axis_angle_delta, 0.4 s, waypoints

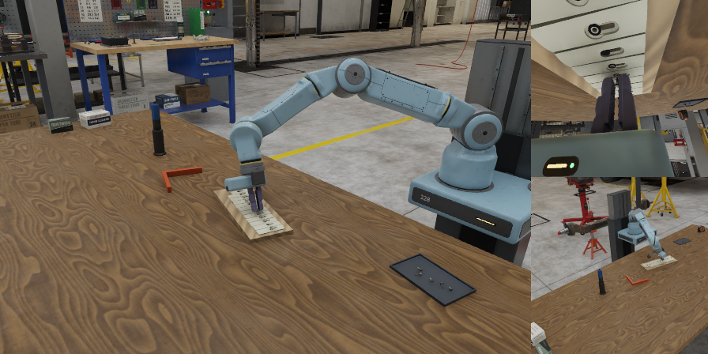R 660 -265 34, 11 38 -92, -97 26 0, 6. Base. Camera 1273 510 551, -58 -71 -40, -77 63 0

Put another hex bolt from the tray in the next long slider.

position: 0.0 -0.1 -0.2; rotation: -0.83 0.40 -0.38 0.2; gripper: 0.4
base: 0.0 0.0 0.0
